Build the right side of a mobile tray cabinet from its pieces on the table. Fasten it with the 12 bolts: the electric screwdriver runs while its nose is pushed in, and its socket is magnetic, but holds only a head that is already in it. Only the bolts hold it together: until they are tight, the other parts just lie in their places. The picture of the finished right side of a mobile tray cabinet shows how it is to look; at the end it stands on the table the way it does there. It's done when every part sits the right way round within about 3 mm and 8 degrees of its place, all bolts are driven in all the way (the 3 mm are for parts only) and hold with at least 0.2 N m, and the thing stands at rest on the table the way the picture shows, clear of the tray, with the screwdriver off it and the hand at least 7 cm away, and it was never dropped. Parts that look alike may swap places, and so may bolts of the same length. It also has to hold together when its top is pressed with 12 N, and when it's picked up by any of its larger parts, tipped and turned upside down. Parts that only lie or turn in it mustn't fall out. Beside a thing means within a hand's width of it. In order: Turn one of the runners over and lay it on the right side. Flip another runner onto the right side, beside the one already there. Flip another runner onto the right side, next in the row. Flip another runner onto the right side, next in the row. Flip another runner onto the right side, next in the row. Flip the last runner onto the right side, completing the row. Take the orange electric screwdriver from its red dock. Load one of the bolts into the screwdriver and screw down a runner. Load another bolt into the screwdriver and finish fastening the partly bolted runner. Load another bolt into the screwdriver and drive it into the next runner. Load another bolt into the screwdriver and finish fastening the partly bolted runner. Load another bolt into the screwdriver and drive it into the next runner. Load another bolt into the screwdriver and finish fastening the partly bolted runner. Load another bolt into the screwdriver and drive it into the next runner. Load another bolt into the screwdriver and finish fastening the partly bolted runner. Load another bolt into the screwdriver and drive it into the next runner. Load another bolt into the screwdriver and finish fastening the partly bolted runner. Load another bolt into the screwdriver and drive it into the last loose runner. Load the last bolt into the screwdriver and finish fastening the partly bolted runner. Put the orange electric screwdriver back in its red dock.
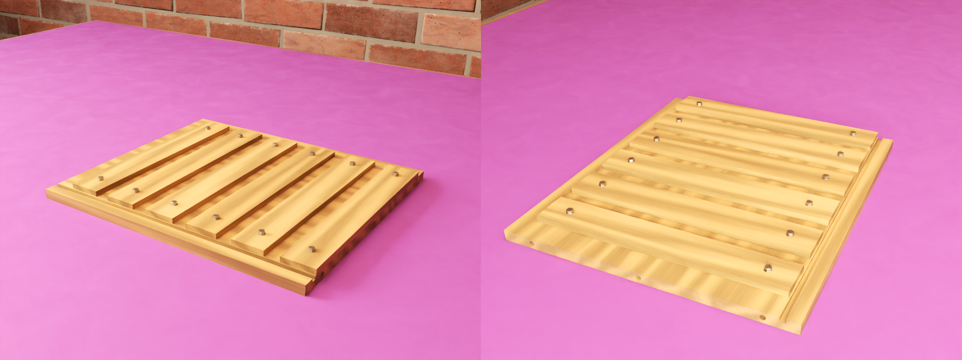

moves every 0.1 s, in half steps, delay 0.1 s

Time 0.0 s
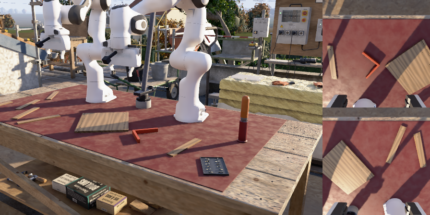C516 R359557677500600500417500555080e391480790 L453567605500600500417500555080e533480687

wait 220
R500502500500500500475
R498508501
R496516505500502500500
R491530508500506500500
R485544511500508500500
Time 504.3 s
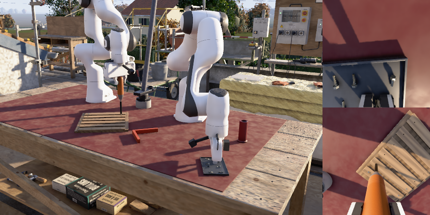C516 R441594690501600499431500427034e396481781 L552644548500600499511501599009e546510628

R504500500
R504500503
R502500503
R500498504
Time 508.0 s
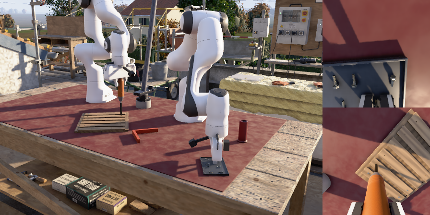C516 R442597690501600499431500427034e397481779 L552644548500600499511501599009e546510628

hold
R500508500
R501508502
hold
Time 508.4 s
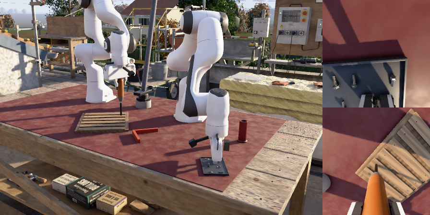C516 R442597690501600499431500427034e397481778 L552644548500600499511501599009e546510628

hold
R500508500
hold
hold
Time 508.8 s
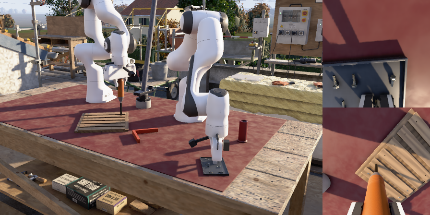C516 R442597690501600499431500427034e397481778 L552644548500600499511501599009e546510628

R499508503
hold
hold
R500508500
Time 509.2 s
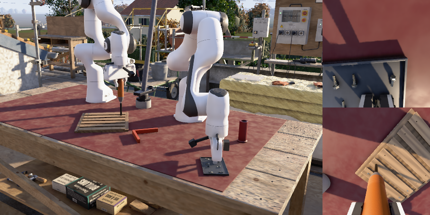C516 R442597690501600499431500427034e397481778 L552644548500600499511501599009e546510628

hold
hold
R499510503
hold
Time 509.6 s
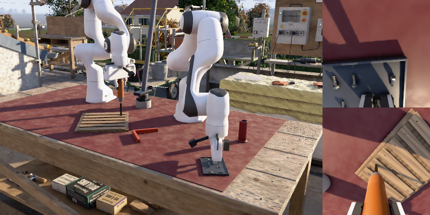C516 R442597689501600499431500427034e397482778 L552644548500600499511501599009e546510628

R501508502
hold
hold
hold
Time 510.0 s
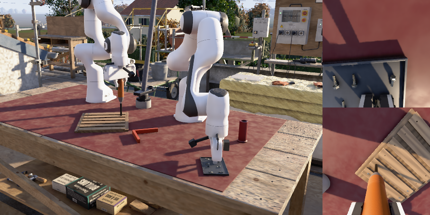C516 R442598690501600499431500427034e397482778 L552644548500600499511501599009e546510628

R498508501
R498510501
hold
hold
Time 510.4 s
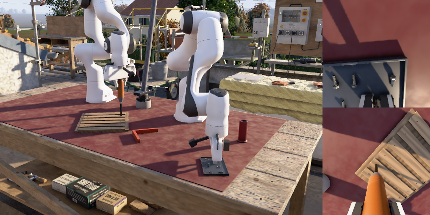C516 R442598689501600499431500427034e397482778 L552644548500600499511501599009e546510628

hold
hold
hold
hold
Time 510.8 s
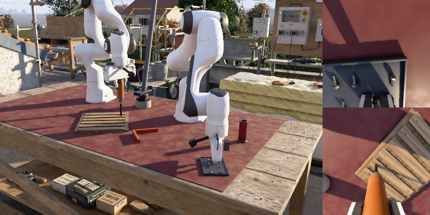C516 R442598689501600499431500427034e397482777 L552644548500600499511501599009e546510628

hold
R499510503
hold
hold
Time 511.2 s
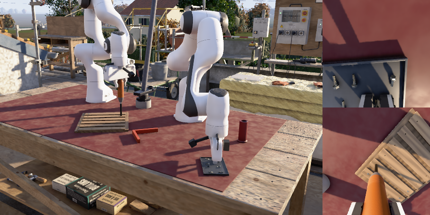C516 R442598690501600499432500427034e397482777 L552644548500600499511501599009e546510628

hold
hold
hold
hold
